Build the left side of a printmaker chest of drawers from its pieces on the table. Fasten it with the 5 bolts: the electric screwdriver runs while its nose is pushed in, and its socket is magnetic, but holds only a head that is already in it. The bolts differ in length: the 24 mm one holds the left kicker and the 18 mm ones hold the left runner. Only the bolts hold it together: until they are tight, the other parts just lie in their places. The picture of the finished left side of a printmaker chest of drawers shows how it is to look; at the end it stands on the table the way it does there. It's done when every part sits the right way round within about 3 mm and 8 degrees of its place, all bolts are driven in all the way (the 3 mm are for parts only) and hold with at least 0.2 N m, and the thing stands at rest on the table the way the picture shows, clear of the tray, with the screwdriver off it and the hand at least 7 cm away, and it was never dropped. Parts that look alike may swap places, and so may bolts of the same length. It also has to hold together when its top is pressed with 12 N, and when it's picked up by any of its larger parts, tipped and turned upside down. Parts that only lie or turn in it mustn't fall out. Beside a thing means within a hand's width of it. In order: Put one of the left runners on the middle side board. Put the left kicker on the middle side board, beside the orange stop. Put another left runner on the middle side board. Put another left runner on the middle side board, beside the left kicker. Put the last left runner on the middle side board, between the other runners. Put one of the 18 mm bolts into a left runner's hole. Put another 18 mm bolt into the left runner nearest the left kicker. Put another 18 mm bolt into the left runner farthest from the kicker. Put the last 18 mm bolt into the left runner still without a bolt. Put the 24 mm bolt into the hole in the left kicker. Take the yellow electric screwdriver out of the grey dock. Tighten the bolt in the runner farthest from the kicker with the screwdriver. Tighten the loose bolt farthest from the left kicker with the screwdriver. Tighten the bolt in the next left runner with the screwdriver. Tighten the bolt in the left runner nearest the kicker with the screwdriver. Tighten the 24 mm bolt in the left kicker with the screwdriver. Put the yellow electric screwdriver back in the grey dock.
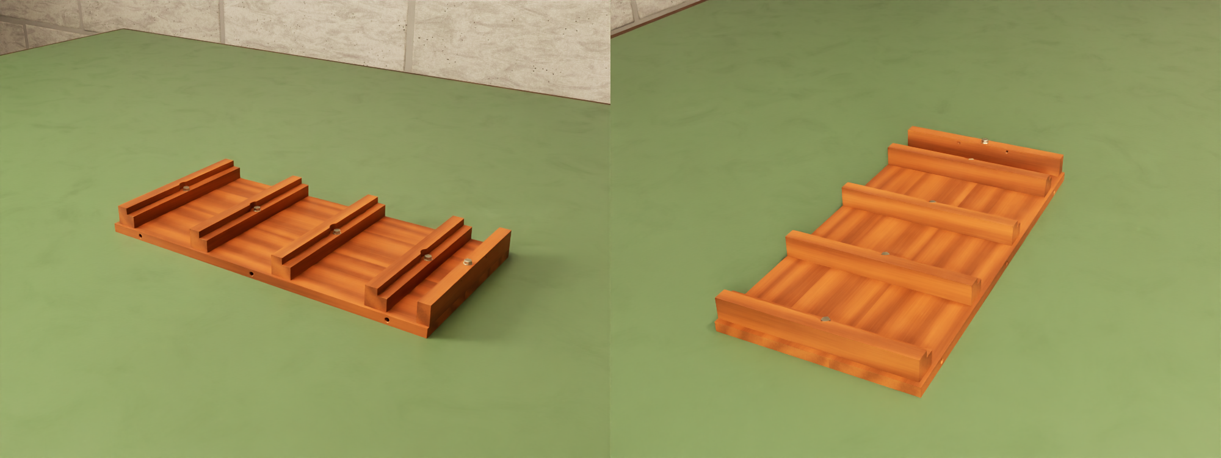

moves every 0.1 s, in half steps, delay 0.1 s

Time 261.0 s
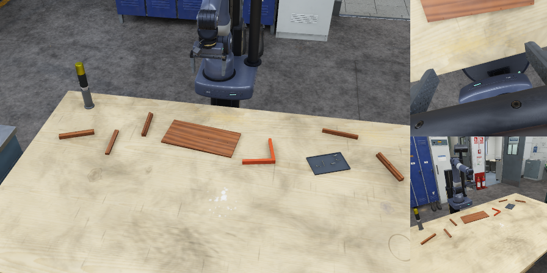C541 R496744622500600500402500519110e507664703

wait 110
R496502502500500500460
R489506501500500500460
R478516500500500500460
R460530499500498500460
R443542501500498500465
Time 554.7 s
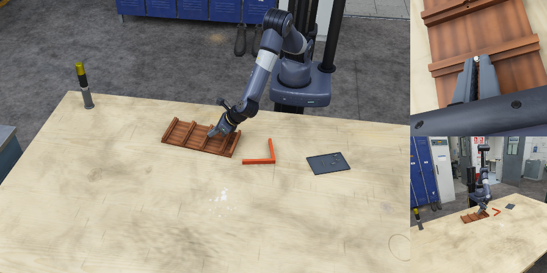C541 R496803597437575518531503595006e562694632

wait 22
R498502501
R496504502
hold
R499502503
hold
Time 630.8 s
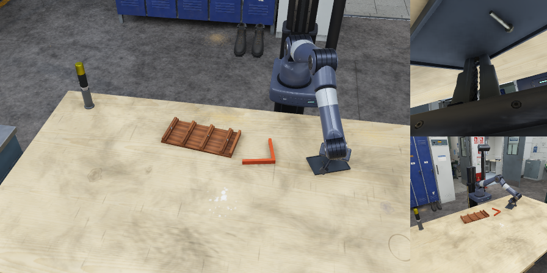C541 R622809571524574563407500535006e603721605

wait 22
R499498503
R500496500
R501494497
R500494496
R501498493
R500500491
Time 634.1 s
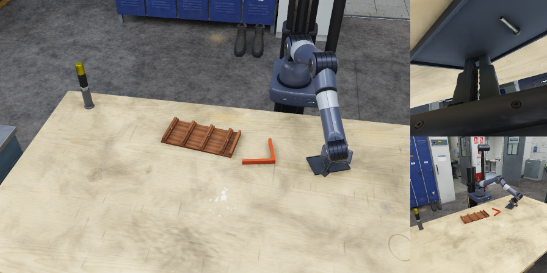C541 R623809568524574563407500536006e603723604

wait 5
R498498501500500500515
R498498501500500500507
hold
R499500503
hold
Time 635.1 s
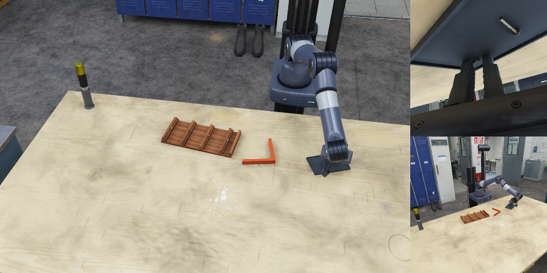C541 R623809568524574563407500536013e603724604

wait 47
R498496501
R498492496
R496486491498506501500
R492480488498514501500
R488476488500524500500
R486476489499534498500
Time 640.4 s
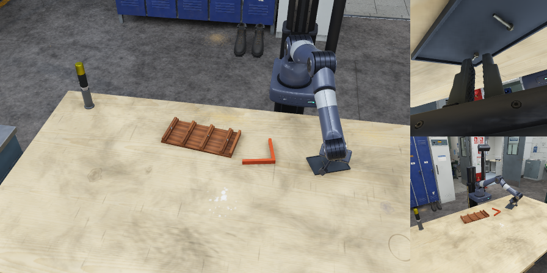C541 R622806566528574561409500542013e602723604

R485478492499540498500
R486478493500540500500
R486482493500536500500
R489484496500528500500
R493490499500520500500
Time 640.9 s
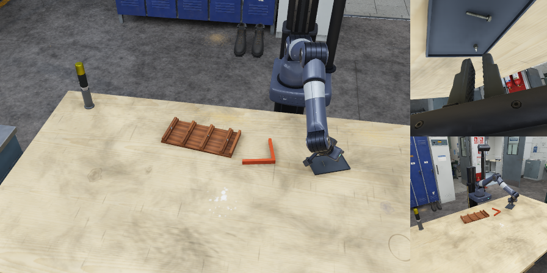C541 R618801563547574548429500570013e594715608

R496492497500512500500
R497496499500506500500
hold
hold
hold
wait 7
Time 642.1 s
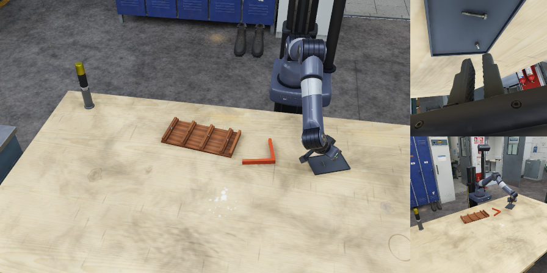C541 R617800562551574544435500576013e592712609

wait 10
R503506505500502500500
R507514510500504500500
R516524515500506500500
R523532520500508500500
R521530521
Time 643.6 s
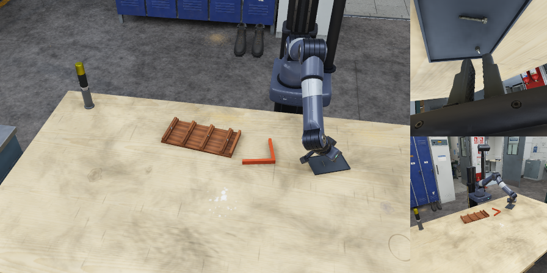C541 R620804565552574542438500578013e593712609

R516522515498504501500
R511514510
R507508510
R503504505
R501500502499500498487
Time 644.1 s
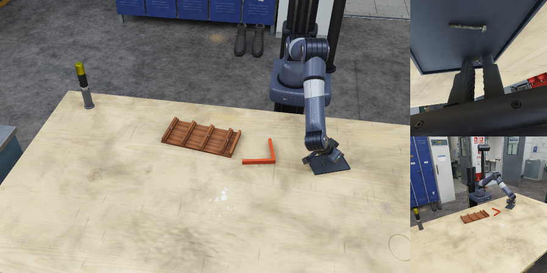C541 R624809568553575540440500580013e595712610

hold
R499500503500500500500
hold
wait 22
R499492503
R496482502
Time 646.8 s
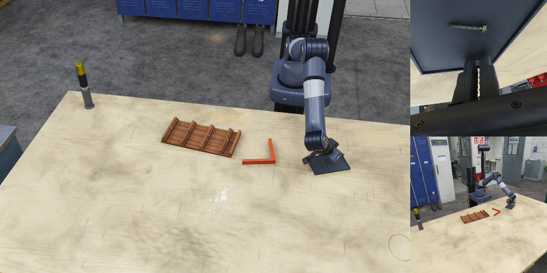C541 R624809568554574540440500580006e594712609

R485468505497502504500
R465460510495506507500
R435466518489512514500
R409480524486516522500
R398488527485518525500
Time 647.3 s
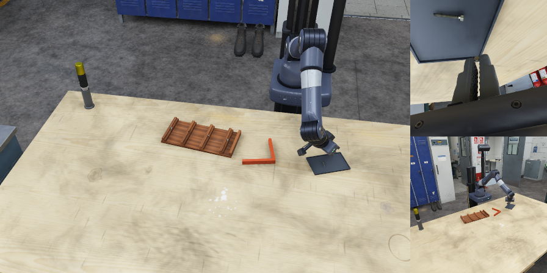C541 R616802569551579534444500583006e591702615

R395492526486520527500
R393494527486520527500
R392494529487520528500
R389494529488520530500
R391494528490520529500
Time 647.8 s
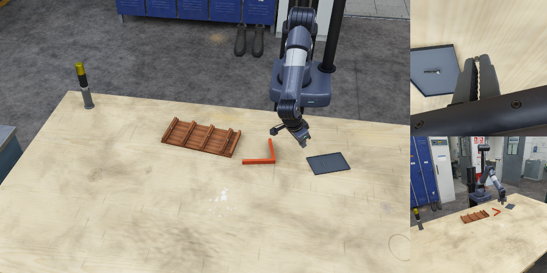C541 R587800577535593515460500592006e582689629

R389494527491520531500
R389494527492520530500
R390494526493520532500
R389494527493520532500
R390494526495520531500
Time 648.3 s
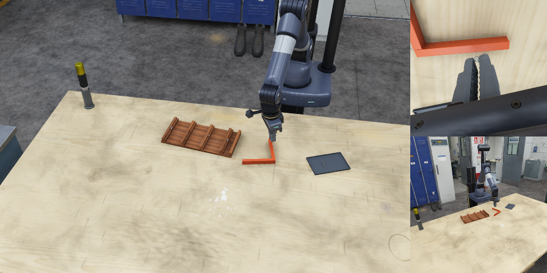C541 R557798584509600502478500598006e576682639

R389494527498522532500
R389494527498522532500
R387494528499522534500
R388494529500520533500
R389494529500520533500
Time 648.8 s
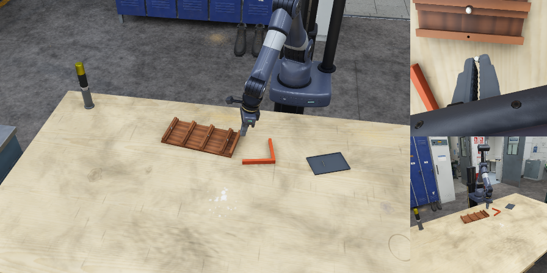C541 R527797591480598500498500600006e570681644

R389494527502522532500
R389494527505522533500
R389494527505520533500
R391494528507520532500
R398498527508520530500
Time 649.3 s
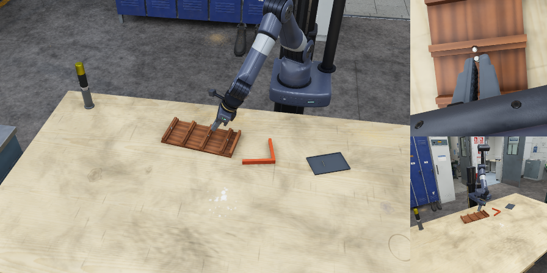C541 R497795599454588509517499598006e562686643

R407502523507518528500
R431516518506514522500
R462528509503508512500
R484528503
R494520501
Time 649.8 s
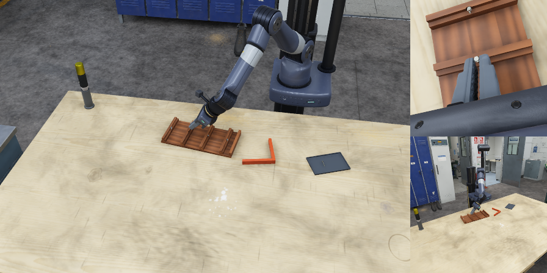C541 R476799604439577521531499595006e552695638

R500510500501500502500
hold
hold
hold
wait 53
R502502504
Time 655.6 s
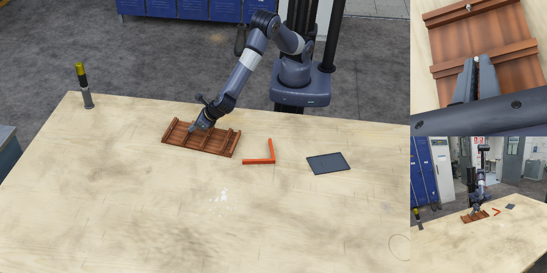C541 R475801604438576521531499595006e551697636

R502506504
R502508504
R501506502
hold
R502502499
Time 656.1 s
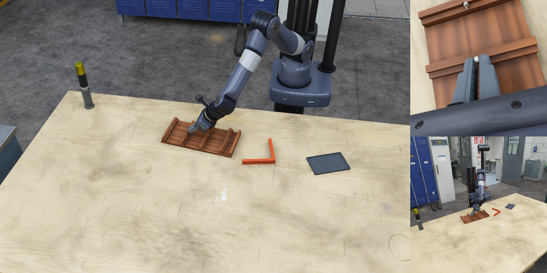C541 R476803604438576521531499595006e551698636

hold
R501502502
hold
R501502502
R501504502
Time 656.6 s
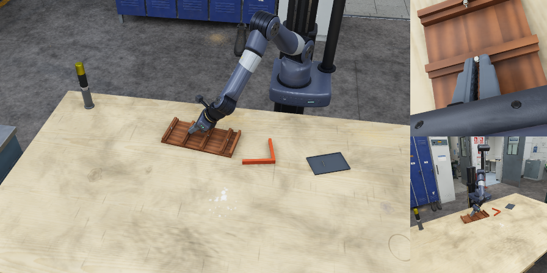C541 R476804604438576521531499595006e551698636

R500504500
R501504502
R501504502
hold
hold
